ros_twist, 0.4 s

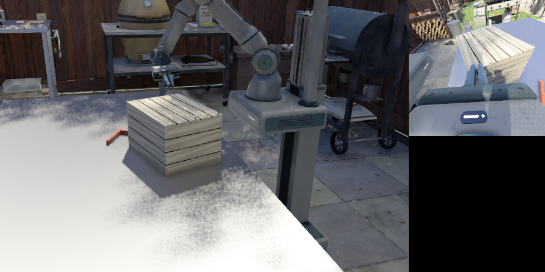R 464 -57 222, 2 95 -32, 100 -4 -8, 6. Base. Camera 855 1555 662, -30 -88 -37, -95 31 2

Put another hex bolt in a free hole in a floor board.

twist: {linear: {x: 0.014, y: 0.066, z: 0.014}, angular: {x: 0.33, y: -0.02, z: 0.06}}
gripper: {position: 0.000}
cmd_vel: {linear: {x: 0.000, y: 0.000}, angular: {z: 0.000}}
